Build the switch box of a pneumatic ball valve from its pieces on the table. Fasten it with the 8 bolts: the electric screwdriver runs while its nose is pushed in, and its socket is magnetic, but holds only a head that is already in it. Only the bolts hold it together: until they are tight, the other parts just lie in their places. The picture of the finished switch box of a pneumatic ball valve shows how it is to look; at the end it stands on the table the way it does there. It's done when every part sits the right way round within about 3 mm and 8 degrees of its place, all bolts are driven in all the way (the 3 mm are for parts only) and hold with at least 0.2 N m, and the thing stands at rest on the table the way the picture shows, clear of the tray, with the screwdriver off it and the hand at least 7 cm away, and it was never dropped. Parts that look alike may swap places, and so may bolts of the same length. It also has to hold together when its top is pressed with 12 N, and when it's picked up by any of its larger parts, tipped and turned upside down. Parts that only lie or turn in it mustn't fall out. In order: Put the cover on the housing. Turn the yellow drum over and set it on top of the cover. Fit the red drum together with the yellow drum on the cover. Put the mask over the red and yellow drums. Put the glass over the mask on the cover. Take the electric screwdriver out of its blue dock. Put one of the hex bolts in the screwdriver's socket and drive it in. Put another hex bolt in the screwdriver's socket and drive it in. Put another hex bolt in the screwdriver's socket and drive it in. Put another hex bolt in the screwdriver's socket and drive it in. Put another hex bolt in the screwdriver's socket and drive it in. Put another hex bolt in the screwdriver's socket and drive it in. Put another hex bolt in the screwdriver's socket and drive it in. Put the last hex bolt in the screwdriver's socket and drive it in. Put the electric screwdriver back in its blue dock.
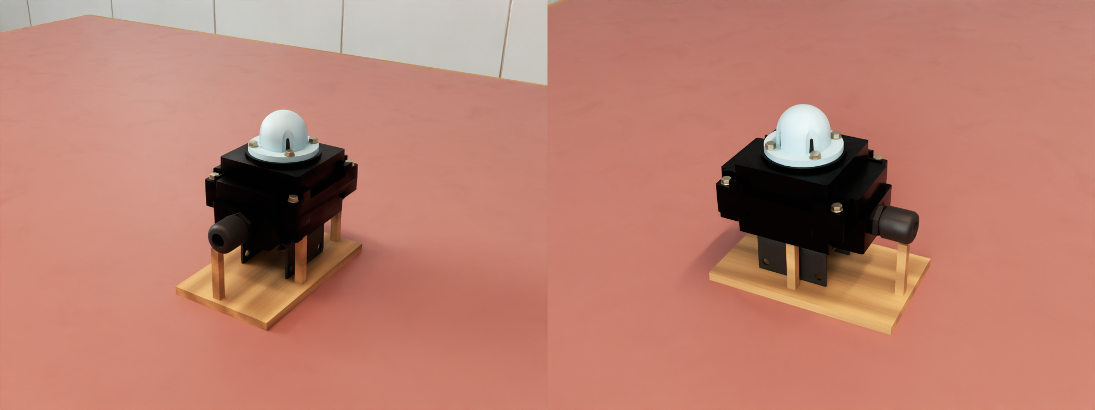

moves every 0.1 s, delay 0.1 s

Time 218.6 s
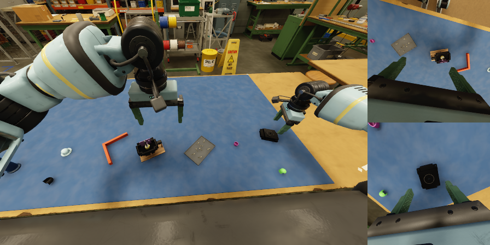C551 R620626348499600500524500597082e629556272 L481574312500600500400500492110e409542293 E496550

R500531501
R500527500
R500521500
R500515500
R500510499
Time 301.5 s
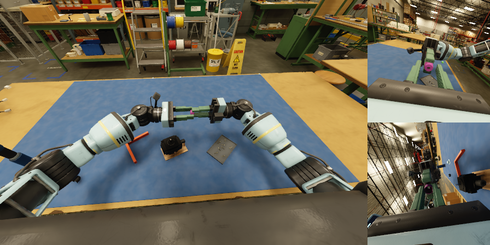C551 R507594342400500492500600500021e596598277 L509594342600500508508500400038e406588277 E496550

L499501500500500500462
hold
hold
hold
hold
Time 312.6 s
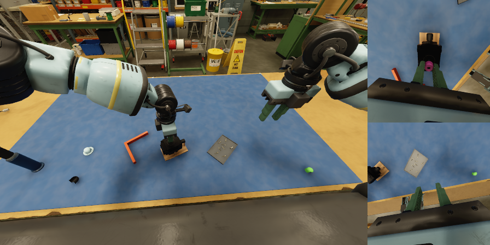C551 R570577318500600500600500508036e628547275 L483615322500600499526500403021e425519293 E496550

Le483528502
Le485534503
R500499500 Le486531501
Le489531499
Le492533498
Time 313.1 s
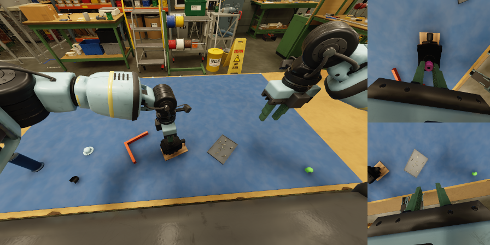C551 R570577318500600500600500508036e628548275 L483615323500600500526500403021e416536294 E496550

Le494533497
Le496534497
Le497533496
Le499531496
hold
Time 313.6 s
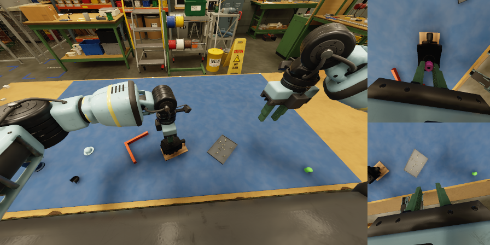C551 R570578318500600500600500508036e628548275 L483616323500600500526500403021e413554293 E496550

hold
hold
hold
hold
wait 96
L500502500500502500500
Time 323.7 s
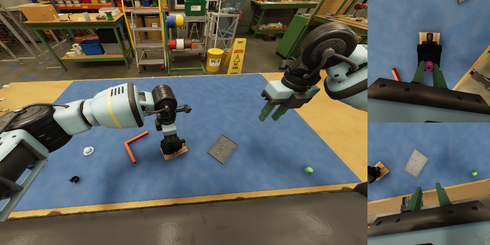C551 R570577318500600500600500508036e628548275 L483616323500600500526500403021e413558292 E496550

L500505500500505501500
L500508500500505501500
L500508500
L500506500
L500503500
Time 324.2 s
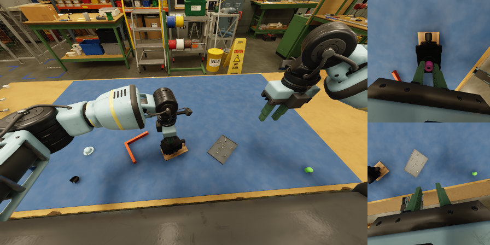C551 R570577318500600500600500508036e628548275 L483619323499600500520500402021e413559292 E496550

hold
L500501501
hold
L499501500
L499501499
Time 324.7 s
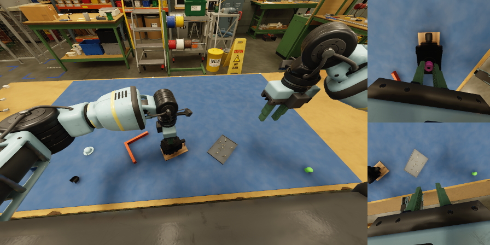C551 R570577318500600500600500508036e628548275 L483620323499600500520500402021e414560292 E496550

L500502499
L501502499
L501502499
L501501500
L501501501
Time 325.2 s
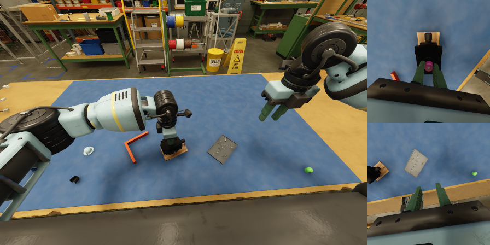C551 R570577318500600500600500508036e628548275 L483621322499600500520500402021e414560292 E496550

L500501501
L499501501
L499501501
L499501500
L499502500
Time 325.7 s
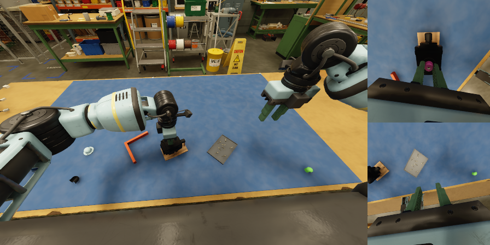C551 R570577318500600500600500508036e628548275 L483621323499600500520500402021e414561292 E496550

hold
L500501500
hold
L500501500
L500502500
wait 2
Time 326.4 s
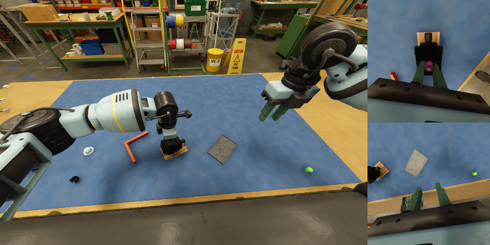C550 R570577318500600500600500508036e628548275 L483622323499600500520500402021e414561292 E496550

hold
hold
hold
hold
Le501515496
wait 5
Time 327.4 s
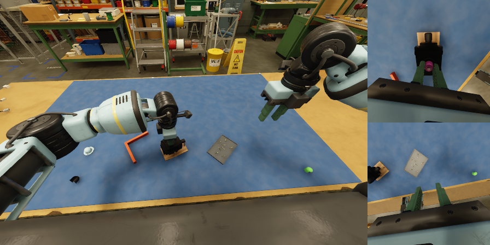C551 R570577318500600500600500508036e628548275 L483622323499600500520500402021e414565291 E496550

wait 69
L500502500500500500515
L500502500500500500513
hold
hold
L500499500
L500497500
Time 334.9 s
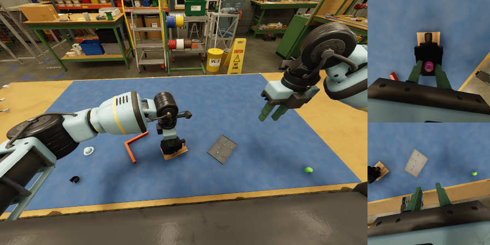C551 R570577318500600500600500508036e628548275 L483622323499600500520500402034e414565291 E496550

L500495500
L500493500
L500488500
L501479501
L501475501
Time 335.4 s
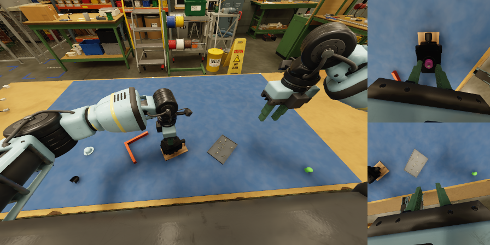C551 R570577318500600500600500508036e628548275 L483618323499600500520500402034e414563291 E496550

L500481500
L500488499
hold
L500499500
hold
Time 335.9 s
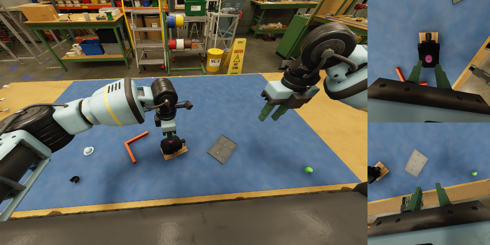C551 R570577318500600500600500508036e628548275 L484610323499600500520500402034e413559292 E496550

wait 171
R500500500500500500506
R502498500 L498498500
R505496499e503494496 L494494499
R514498496e510491487 L486487498
R525505493 L477481495
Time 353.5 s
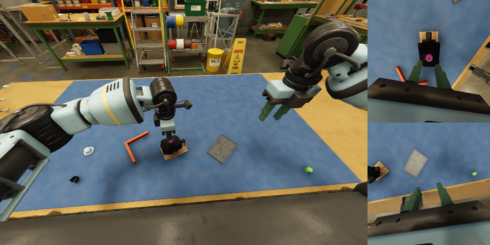C551 R571577318500600500600500508042e629547274 L482609323499600500520500402034e412559292 E496550

R534514491 L468478492
R539520490 L462474492
R541524489 L457474490
R541526488 L455474490
R541527488 L454476490
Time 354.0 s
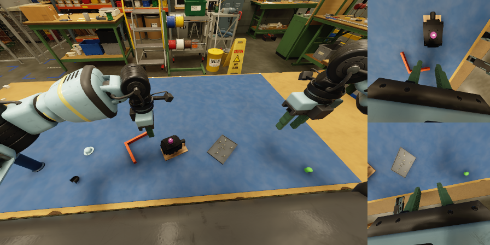C551 R589585313499600500600501508042e639546257 L464597319499600500520500402034e396553286 E496550

R540529489 L455477490
R540530489 L455477489
R539530489 L455478489
R538530489 L454479489
R538530490 L454480489500500499500
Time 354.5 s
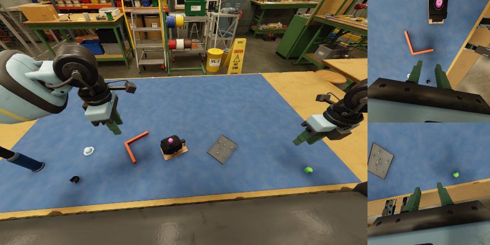C551 R611601307499600500600501508042e645543238 L440584313499600500520500402034e377547272 E496550

R538531490 L457484490
R537532489 L461489491
R536534490 L471496493e486495478
R535535490 L482502495
R531533491 L492504498
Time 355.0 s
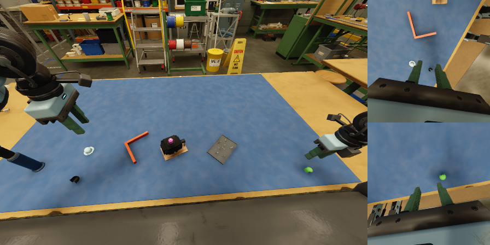C550 R631618302499600500600501508042e646540230 L418577307501600500520500402034e365544256 E496550

R526530493
R517524496 L499501500
R509517498
R503509499
hold
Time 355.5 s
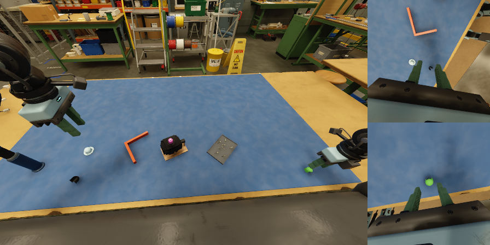C551 R643633298499600500600501508042e646542230 L416578307500600500520500402034e364544253 E496550

R500500500
hold
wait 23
R500502500
R500505500500501500500
R500510500500502500500
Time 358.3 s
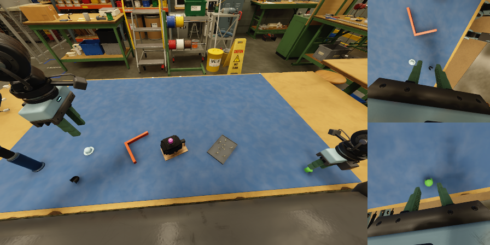C551 R643634298500600500600500508042e646542231 L416578307500600500520500402034e364544254 E496550

R500517500500502500500
R500520500500502500500
R500518500
R500513500
R500508500
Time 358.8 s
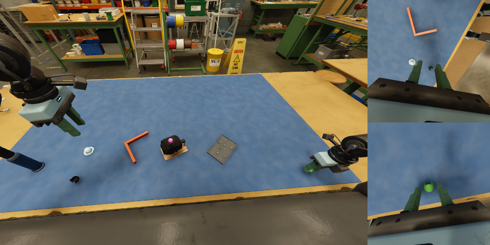C551 R643642298499600500600501505042e646545234 L416578307500600500520500402034e364544253 E496550

R500505500
hold
hold
R500500500500500500460
hold
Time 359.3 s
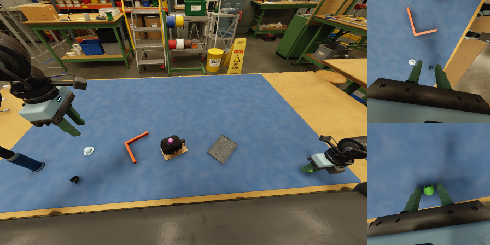C551 R643645298499600500600501505042e646546235 L416578307500600500520500402034e364544254 E496550

hold
hold
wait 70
R500499500
R500495500
R499488500
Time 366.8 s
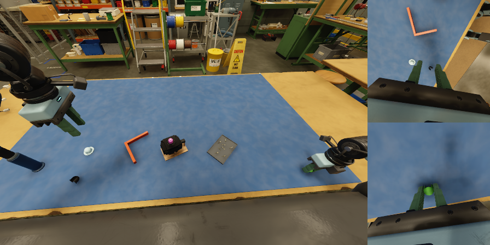C551 R643645298499600500600501505024e646546235 L416578307500600500520500402034e364544254 E496550

R495479501500498500500
R487472503500495500500
R474470504500491500500
R461473506500487500500
R455477507499484500500
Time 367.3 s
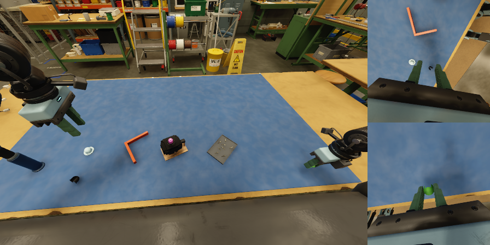C551 R635632300500600500599500515024e646542231 L416578307500600500520500402034e364544254 E496550

R454480508499483500500
R453483509500483500500
R452486508500483500500
R451487507500483501500
R451487507500483501500e494511526
